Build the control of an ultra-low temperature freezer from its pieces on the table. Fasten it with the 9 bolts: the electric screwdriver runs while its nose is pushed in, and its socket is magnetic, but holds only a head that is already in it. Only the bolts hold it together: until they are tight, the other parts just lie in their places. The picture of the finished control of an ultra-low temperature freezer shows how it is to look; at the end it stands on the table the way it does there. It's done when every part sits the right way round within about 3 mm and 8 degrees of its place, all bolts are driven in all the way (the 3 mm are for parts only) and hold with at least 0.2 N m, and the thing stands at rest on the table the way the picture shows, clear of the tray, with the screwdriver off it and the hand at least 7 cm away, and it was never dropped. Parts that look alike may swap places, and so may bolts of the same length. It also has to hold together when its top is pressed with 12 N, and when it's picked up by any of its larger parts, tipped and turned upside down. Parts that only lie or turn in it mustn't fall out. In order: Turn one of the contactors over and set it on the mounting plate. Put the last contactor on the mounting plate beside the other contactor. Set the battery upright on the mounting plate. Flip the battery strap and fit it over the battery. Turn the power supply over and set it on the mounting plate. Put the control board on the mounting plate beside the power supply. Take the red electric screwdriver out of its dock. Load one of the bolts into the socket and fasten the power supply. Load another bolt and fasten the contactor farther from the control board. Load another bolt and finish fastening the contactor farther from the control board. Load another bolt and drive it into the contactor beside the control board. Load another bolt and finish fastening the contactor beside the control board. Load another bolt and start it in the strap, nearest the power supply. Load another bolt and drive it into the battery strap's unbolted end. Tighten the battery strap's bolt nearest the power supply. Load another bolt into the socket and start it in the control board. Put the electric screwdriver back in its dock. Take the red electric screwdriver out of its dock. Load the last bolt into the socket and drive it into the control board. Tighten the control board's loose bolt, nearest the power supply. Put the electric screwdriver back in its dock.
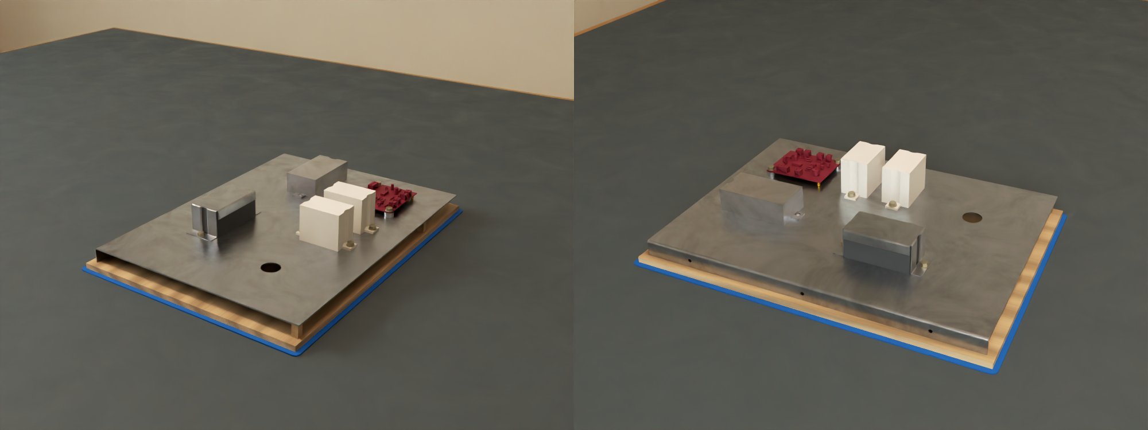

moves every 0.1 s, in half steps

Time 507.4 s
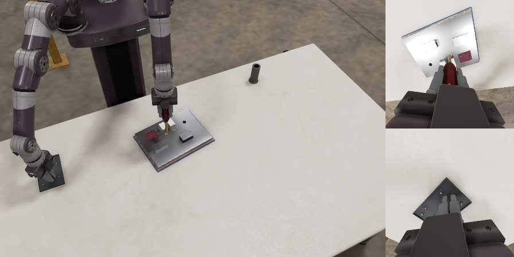C553 R368795412509600499477501403007e371691464 L478761466499600500400499494030e476646506

R501514504 L497500505
R500512502 L499500504
R500508502
R501506504 L499498506
L499498504
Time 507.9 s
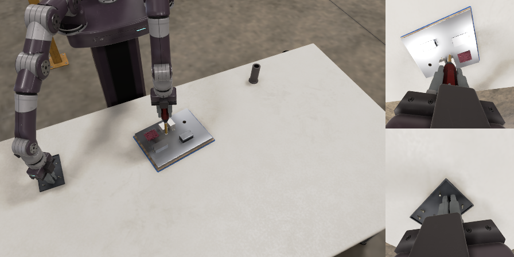C553 R368799412509600499477501403007e371695464 L478762467499600499400499494030e475646506

R501500504498500500503 L498498500
R501500504500500500503 L502498498
hold
R501500504500500500497 L504498501
R501500504500500500490 L505498503500500500500
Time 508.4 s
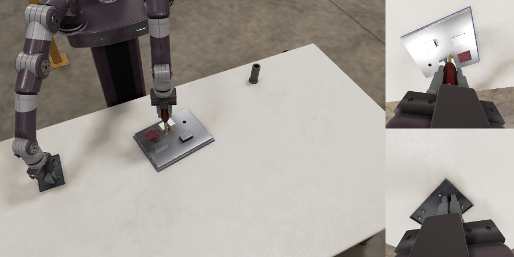C553 R367799412508600498477500403004e371695464 L478762466499600500400499494030e475647505

L503498505
L501498506
hold
L498500502
hold
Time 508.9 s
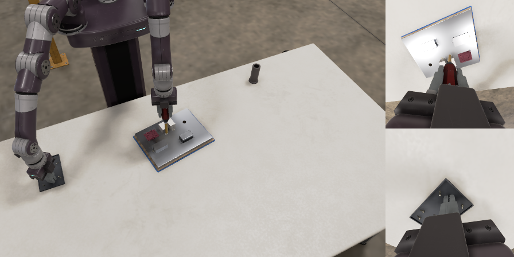C553 R367799412508600498477500403002e371695464 L478762467500600500400500494030e475646506

L498502502
hold
hold
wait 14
L498498502
L498496502
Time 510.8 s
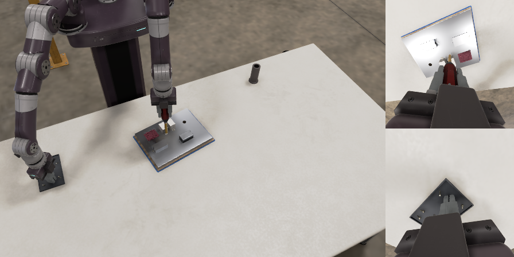C553 R367799412508600498477500403002e371695464 L478762467500600500400500494030e475646505

hold
hold
hold
L498498502
L500498500
L502498500
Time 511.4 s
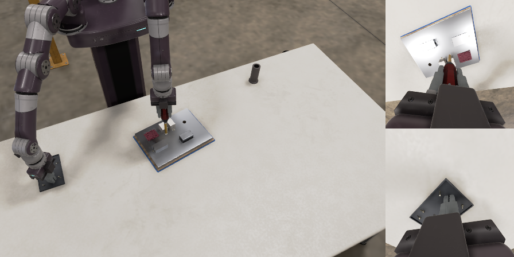C553 R367799412508600498477500403002e371695464 L478762467500600500400500494030e475647505

L504496501
L505496503
L503496505
L501498506
hold
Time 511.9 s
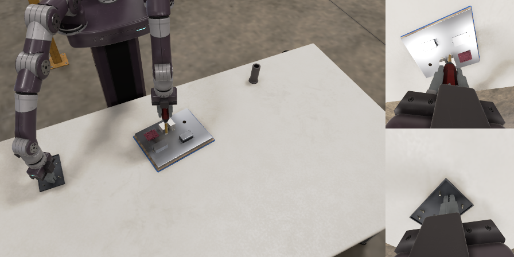C553 R367799412508600498477500403002e371695464 L478762467499600500400499494030e476646506

L499500504
L498500502
L500498500
L500498500
hold
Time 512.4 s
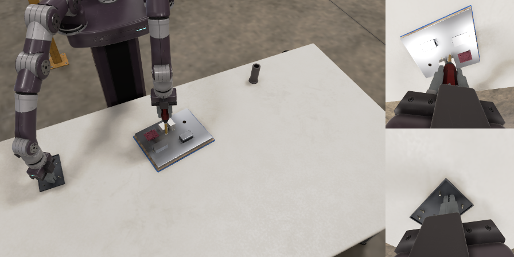C553 R367799412508600498477500403002e371695464 L478763467499600500400499494030e475647505

hold
hold
hold
hold
hold
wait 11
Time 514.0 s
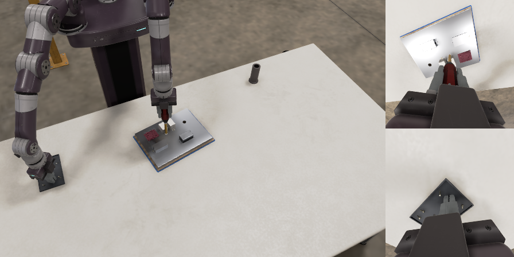C553 R367799412508600498477500403002e371695464 L478763467499600500400499494030e475647505

R501488504 L502498502
R501474504
R503452505500504500500 L500500502
R507438513502508500500 L501502504
R520448528507524494500 L501504504
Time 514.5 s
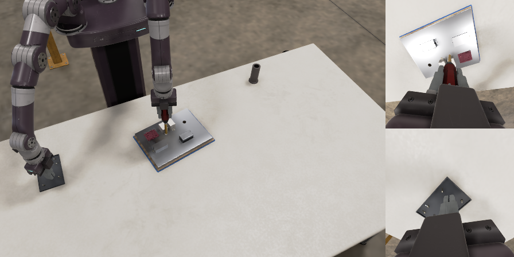C553 R368790413508600498474500403002e371685464 L478763467499600500400499494030e475648505

R537470549514544489500 L502506502
R548486561517556486500 L502508502
R552494562519560486500
R552498562522560487500 L500506502
R552498562522560487500
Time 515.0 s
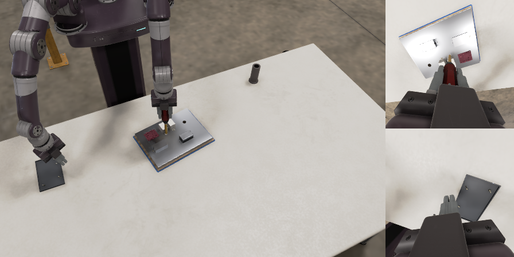C553 R380787427520598505433518428002e374675466 L478764467499600501400499494030e476648505

R550496563524560489500
R551496565527560490500 L501504504
R551498565528558490500
R550496563529558492500
R552496562531558493500 L502506502
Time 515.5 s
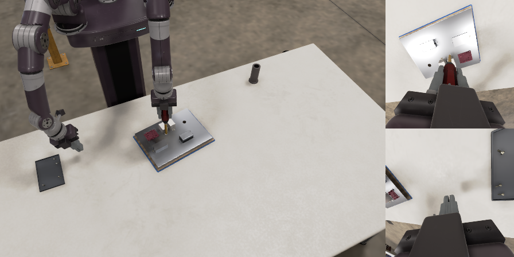C553 R394786444534593513409536480002e377671469 L478764467499600500400499494030e475648505

R552498562533558493500
R550498561533556493500
R550496563534554495500
R553496564536554496500 L500506502
R552496562538554498500
